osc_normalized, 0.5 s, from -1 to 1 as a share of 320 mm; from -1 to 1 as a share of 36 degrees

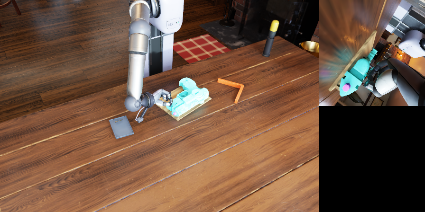R 483 -222 57, 53 78 -33, -83 56 1, 0, tips 15 34 90, 16 45 91, 6 38 53, -8 37 47. Base. Camera 1269 -761 884, -64 38 -67, 50 86 1

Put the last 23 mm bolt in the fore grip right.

[0.001, 0.000, -0.009, 0.007, -0.014, 0.000, 1.00, 0.000, 0.000, 0.000, 0.000, 0.000, 0.000, 0.000, 0.000, 0.000, 0.000, 0.000, 0.000, 0.000, 0.000, 0.000]
